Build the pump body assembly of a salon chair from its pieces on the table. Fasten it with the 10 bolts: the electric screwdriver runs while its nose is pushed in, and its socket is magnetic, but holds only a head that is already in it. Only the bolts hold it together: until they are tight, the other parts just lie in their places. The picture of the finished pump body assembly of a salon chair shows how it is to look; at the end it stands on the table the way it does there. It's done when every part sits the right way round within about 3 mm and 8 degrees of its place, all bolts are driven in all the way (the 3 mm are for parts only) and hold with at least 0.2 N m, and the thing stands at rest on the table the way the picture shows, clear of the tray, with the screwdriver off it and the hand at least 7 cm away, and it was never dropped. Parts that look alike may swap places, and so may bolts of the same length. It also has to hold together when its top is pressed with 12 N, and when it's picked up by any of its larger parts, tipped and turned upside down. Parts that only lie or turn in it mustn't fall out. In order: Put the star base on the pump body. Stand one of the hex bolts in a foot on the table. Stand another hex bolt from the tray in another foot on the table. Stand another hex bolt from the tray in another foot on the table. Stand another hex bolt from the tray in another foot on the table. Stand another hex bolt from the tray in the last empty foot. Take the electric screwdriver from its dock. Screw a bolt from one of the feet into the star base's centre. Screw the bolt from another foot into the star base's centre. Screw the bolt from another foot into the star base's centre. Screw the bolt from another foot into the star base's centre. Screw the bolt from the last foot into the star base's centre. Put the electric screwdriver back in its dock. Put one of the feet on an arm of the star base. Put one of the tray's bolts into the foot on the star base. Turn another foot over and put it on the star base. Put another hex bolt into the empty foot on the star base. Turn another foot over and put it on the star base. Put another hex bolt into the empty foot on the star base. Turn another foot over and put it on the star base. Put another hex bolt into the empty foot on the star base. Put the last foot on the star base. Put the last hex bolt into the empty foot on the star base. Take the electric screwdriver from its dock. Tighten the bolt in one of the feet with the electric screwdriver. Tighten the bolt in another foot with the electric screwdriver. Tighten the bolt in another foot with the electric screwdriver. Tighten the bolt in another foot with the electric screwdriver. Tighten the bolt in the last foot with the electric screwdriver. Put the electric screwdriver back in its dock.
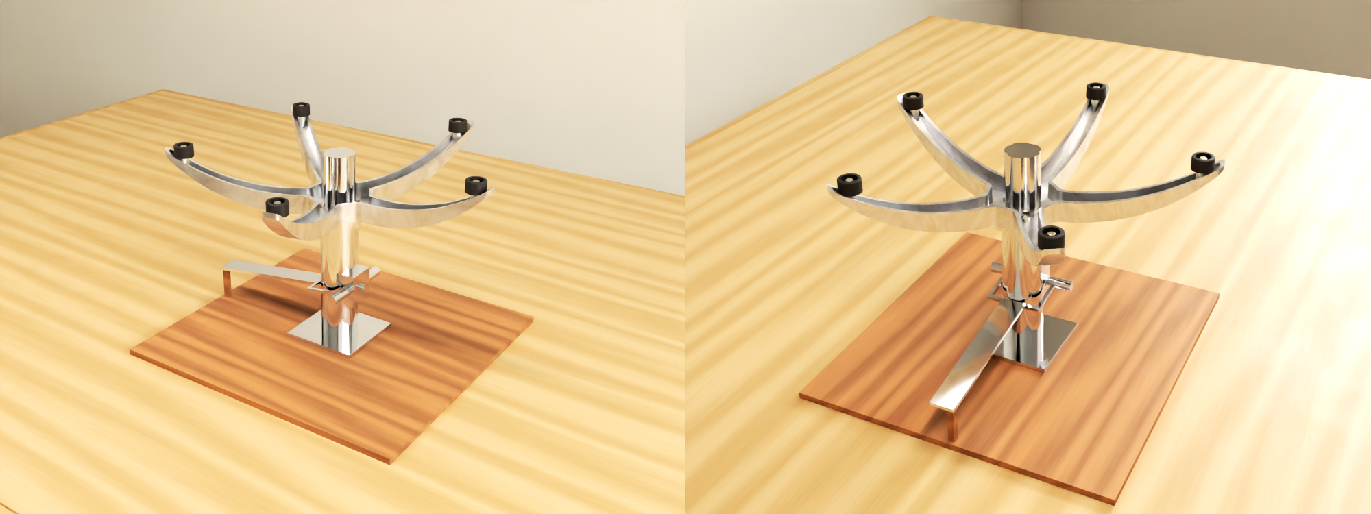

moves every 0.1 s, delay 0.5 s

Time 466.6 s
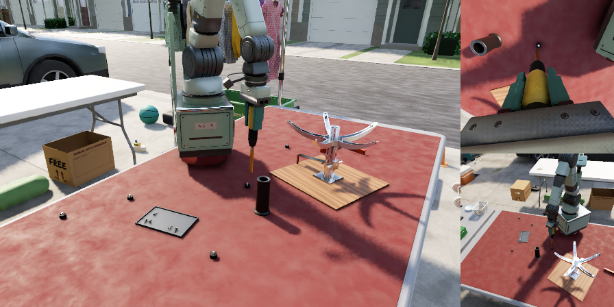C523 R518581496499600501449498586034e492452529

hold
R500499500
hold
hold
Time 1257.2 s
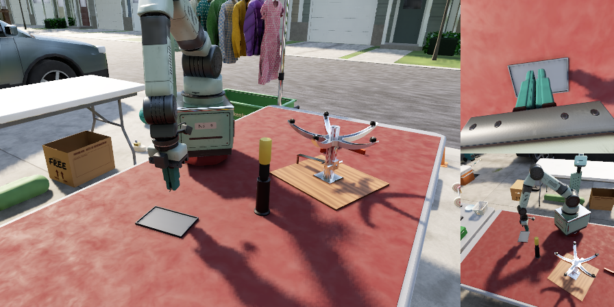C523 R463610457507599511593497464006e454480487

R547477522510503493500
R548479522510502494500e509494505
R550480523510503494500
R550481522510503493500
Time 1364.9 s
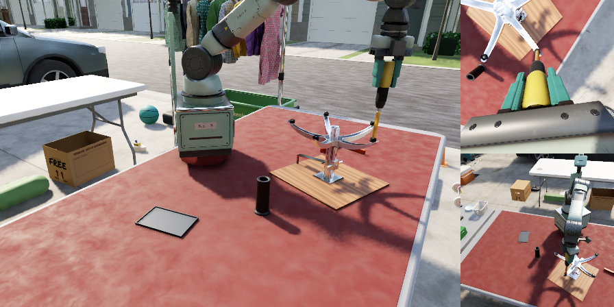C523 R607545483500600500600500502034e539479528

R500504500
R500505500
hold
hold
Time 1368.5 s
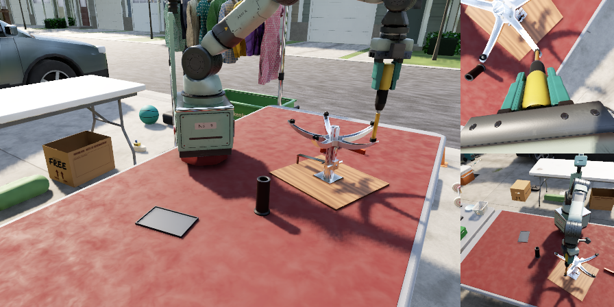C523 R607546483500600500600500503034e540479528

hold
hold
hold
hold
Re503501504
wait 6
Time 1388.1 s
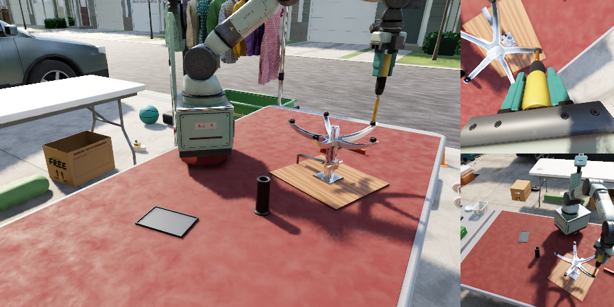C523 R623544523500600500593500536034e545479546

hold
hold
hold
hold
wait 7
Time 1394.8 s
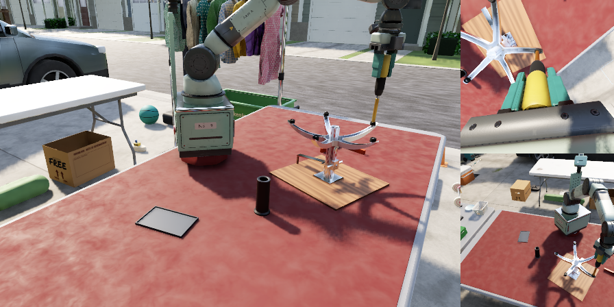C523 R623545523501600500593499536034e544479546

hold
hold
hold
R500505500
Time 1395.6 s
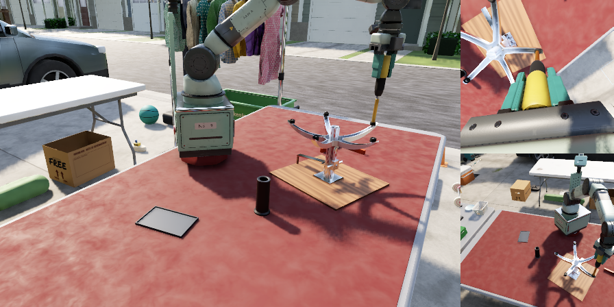C523 R623545523501600500593499536034e544479546

hold
R500505500
hold
R500505500
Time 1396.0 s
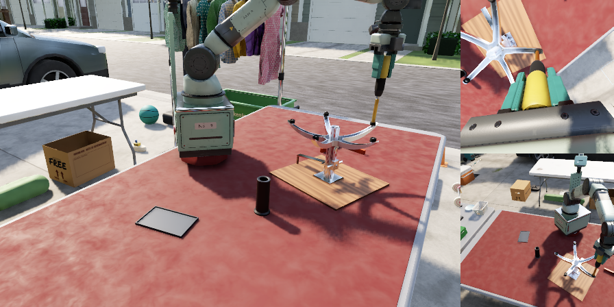C523 R623545523501600500593500536034e544479546

hold
R500505500
hold
R500505500
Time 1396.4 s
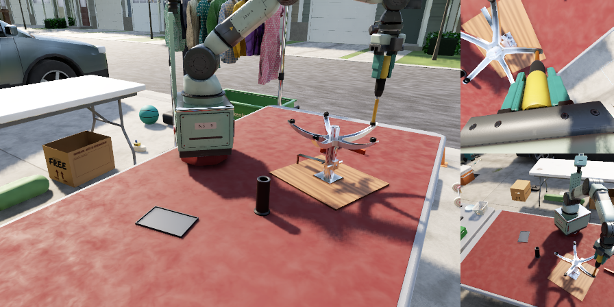C523 R623546523501600500593500536034e544479546

R500506500
hold
R500505500
hold
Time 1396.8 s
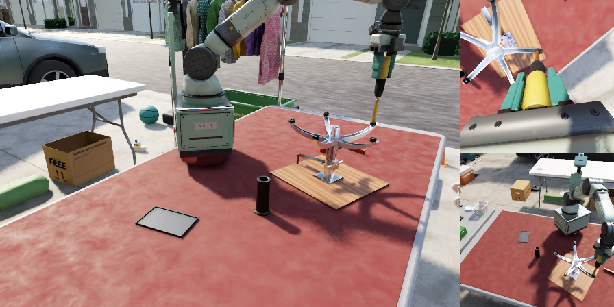C523 R623546523501600500593500536034e544479546

hold
hold
R500505500
hold
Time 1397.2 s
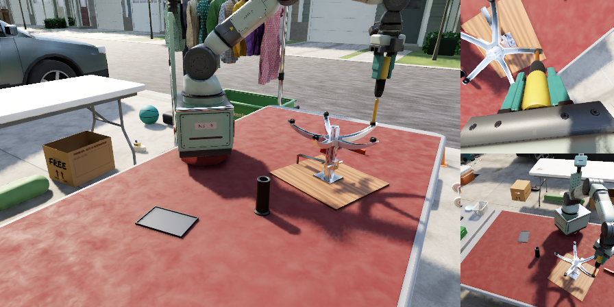C523 R623546523501600500593500536034e545479546

hold
R500505500
hold
hold
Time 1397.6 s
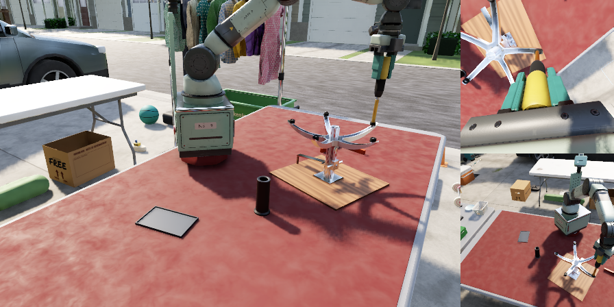C523 R623546523501600500593500536034e545479546

R500505500
hold
R500506500
hold
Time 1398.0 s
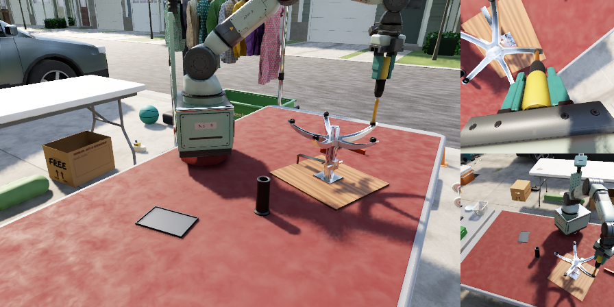C523 R623546523501600500593500536034e545479546

R500505500
hold
hold
hold
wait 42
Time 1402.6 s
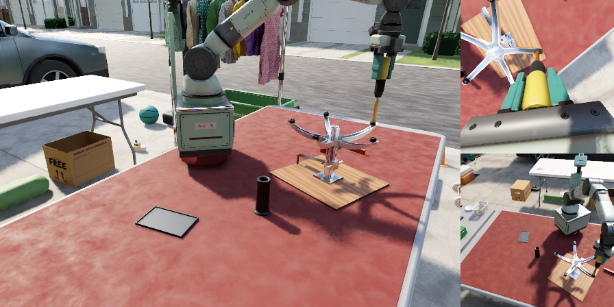C523 R623546523501600500593500536034e545479546

hold
hold
hold
hold
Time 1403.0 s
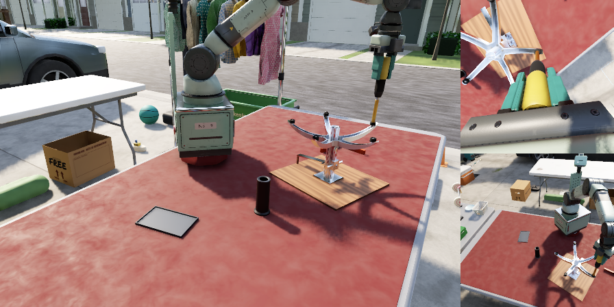C523 R623546523501600500593500536034e545479546

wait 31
R500504500
R500502500
R500498500
R500495500
R498491501
R497485502500499500500
R492482506500498500500
R486485512501496500500
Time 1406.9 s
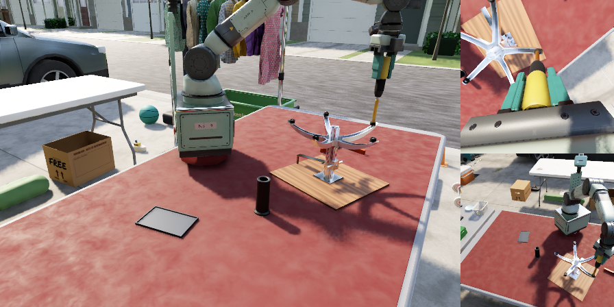C523 R623546523501600500593500536034e545479546

R478486519501494500500
R469488525501491500500
R463489530501489500500
R461491531500488500500
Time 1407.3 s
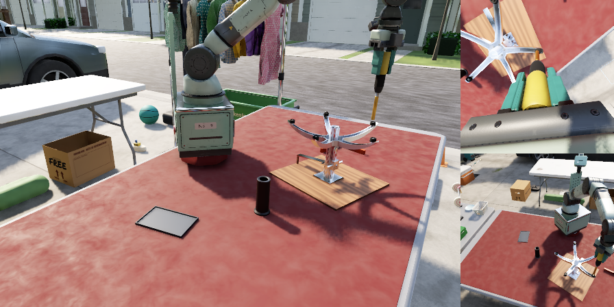C523 R622542524501600500593500537034e544478546

R461492531500487501500
R464495528499488501500
R471499522499490501500
R479504517499492500500
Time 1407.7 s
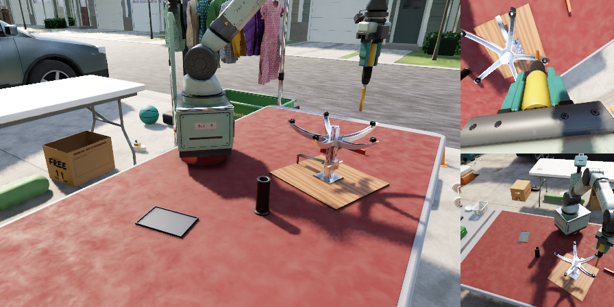C523 R611537532501600501589499546034e534468550

R487509510500495500500
R494513505
R499513501500499500500
R500510500
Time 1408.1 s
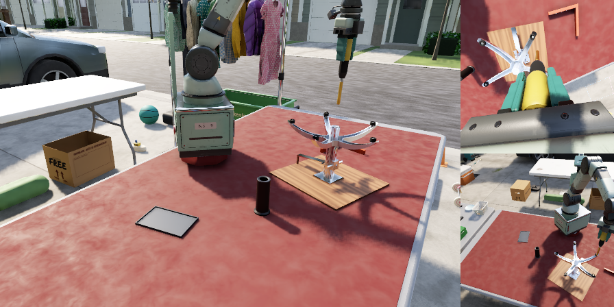C523 R596535544501600500579499561034e518458555

R500505500
hold
hold
hold
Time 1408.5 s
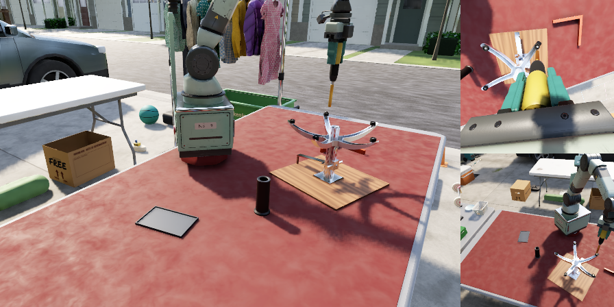C523 R591539548501600500576500566034e513455556

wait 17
R500500500
R500500501
R499501501
R499501502
R499501503
R498502504
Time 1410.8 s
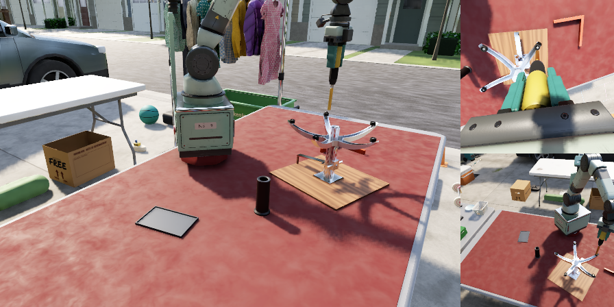C523 R591541548501600500575500566034e514455556

R498502503
R498502503
R499501502
R499500502
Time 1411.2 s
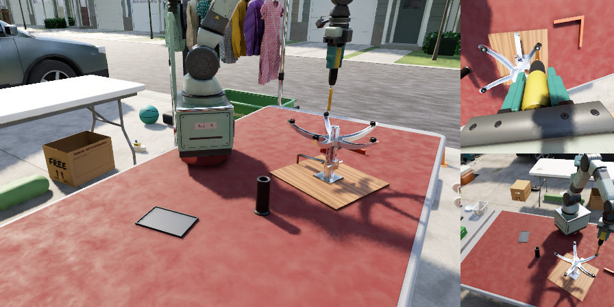C523 R591542548501600500575500566034e514455556

hold
hold
hold
hold
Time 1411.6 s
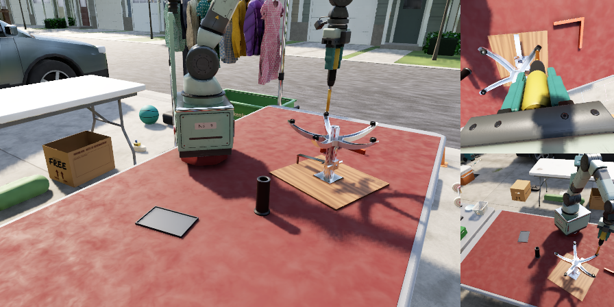C523 R590543550501600500575500566034e514455557

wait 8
R501500501
hold
hold
hold
hold
hold
hold
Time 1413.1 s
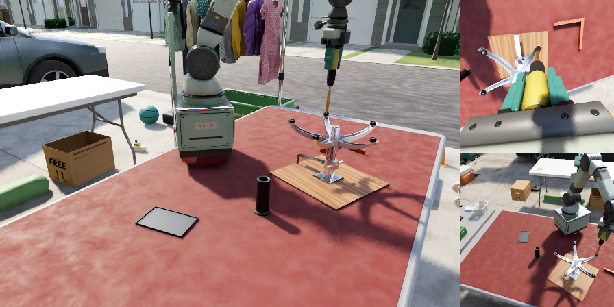C523 R590543550501600500575500566034e514455557

hold
hold
hold
hold
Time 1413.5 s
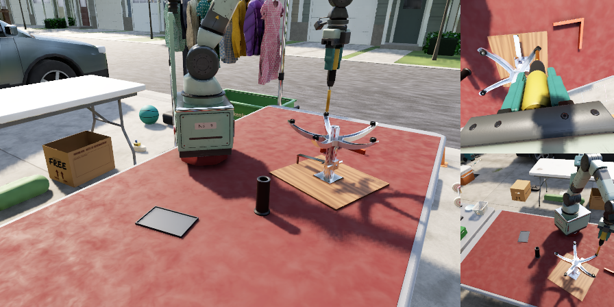C523 R590543550501600500575500566034e514455557

R500500500
R500501500
R500502500
R500502501
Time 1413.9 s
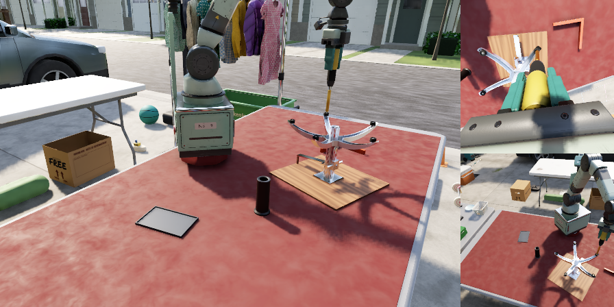C523 R590543550501600500575500566034e514455557

R500499500
hold
hold
hold
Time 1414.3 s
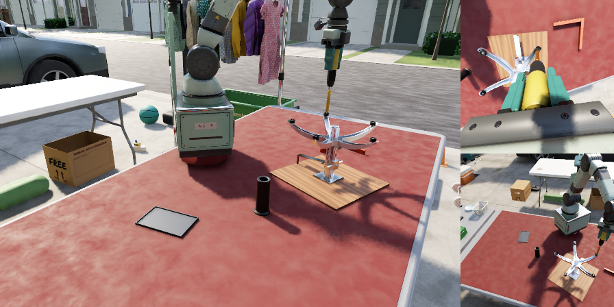C523 R590544550501600500575500566034e514455557

hold
hold
hold
hold
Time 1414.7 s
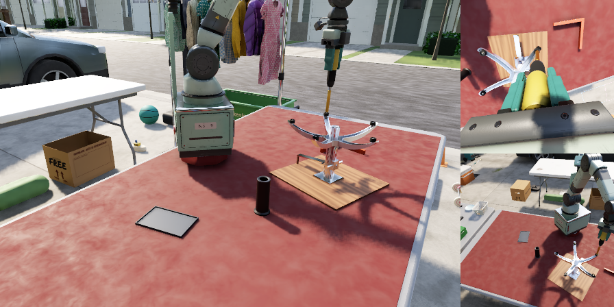C523 R590544550501600500575500566034e514455557

hold
hold
hold
hold
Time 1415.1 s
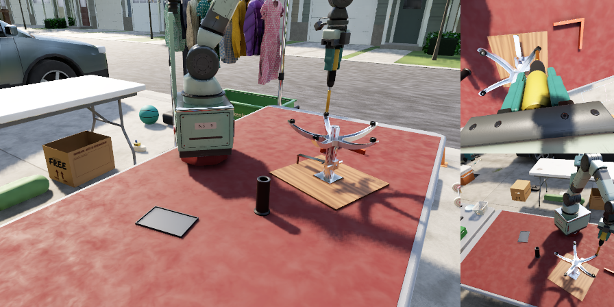C523 R590544550501600500575500566034e514455557

hold
hold
hold
hold
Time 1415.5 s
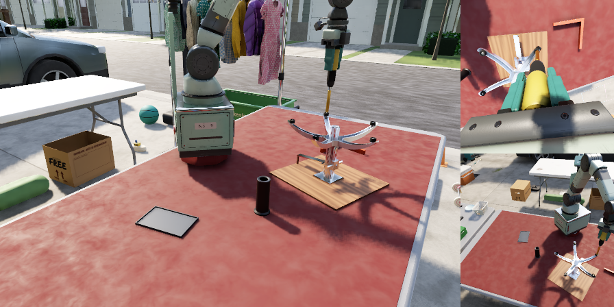C523 R590544550501600500575500566034e514455557

hold
hold
hold
hold
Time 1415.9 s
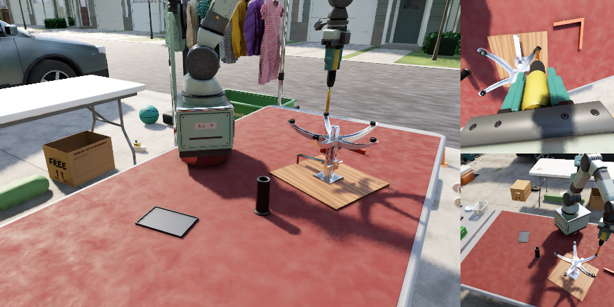C523 R590544550501600500575500566034e514455557

hold
hold
hold
hold
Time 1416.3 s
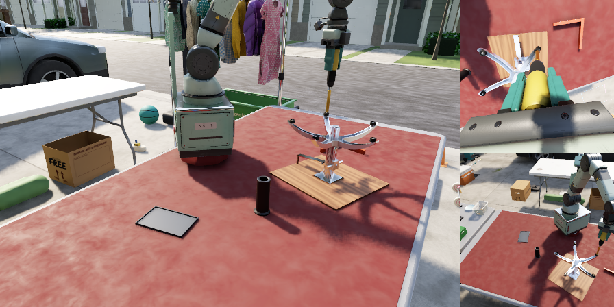C523 R590544550501600500575500566034e514455557

hold
hold
hold
hold
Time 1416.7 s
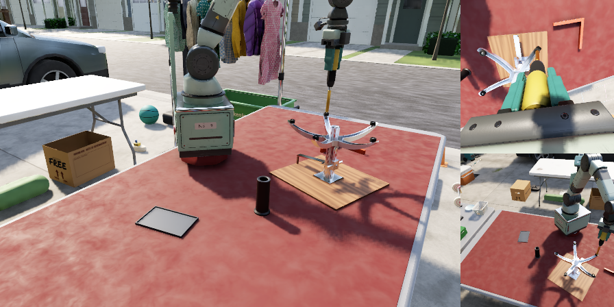C523 R590544550501600500575500566034e514455557

hold
hold
hold
hold
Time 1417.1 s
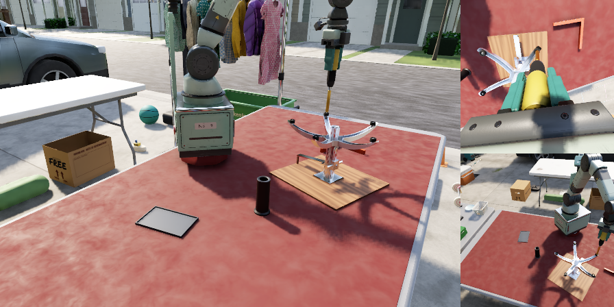C523 R590544550501600500575500566034e514455557

hold
hold
hold
hold
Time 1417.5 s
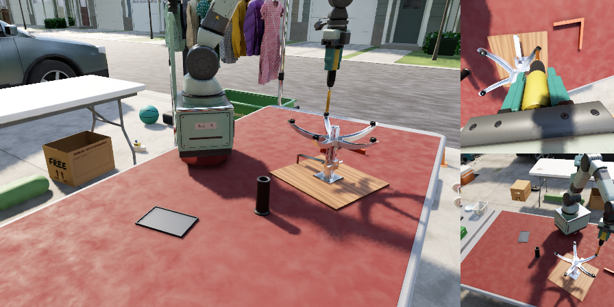C523 R590544550501600500575500566034e514455557

hold
hold
hold
hold
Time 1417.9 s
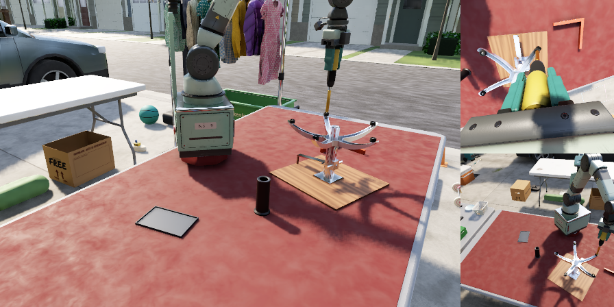C523 R590544550501600500575500566034e514455557

hold
hold
hold
hold
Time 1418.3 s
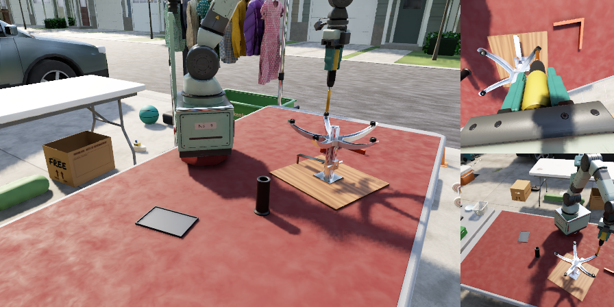C523 R590544550501600500575500566034e514455557

hold
hold
hold
hold
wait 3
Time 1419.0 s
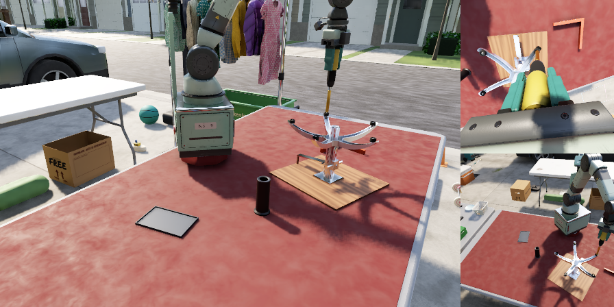C523 R590544550501600500575500566034e514455557

hold
hold
hold
hold
hold
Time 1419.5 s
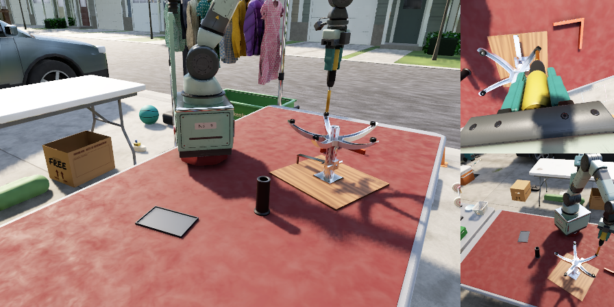C523 R590544550501600500575500566034e514455557

hold
hold
hold
hold
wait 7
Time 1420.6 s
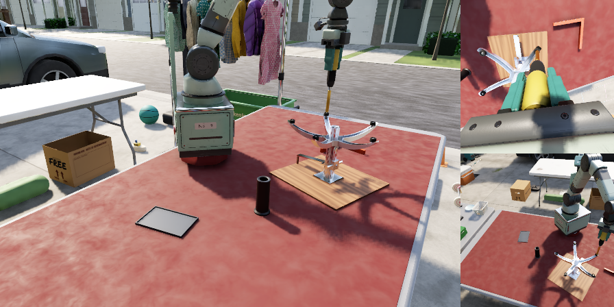C523 R590544550501600500575500566034e514455557

hold
hold
hold
hold
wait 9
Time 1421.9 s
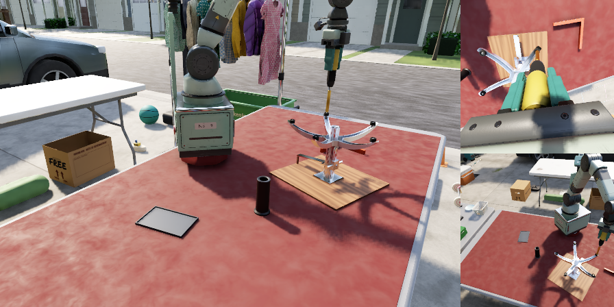C523 R590544550501600500575500566034e514455557

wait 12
R499499499
hold
hold
hold
hold
hold
hold
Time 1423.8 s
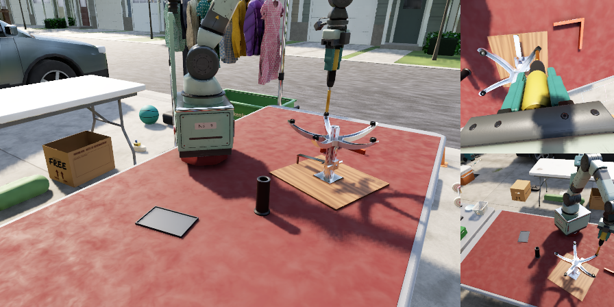C523 R590544550501600500575500566034e514455557

hold
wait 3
R500499501
hold
hold
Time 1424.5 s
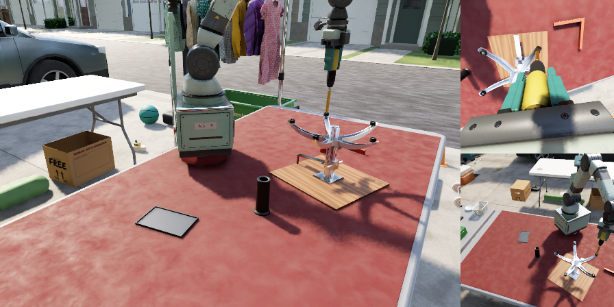C523 R590544550501600500575500566034e514455557

hold
hold
hold
hold
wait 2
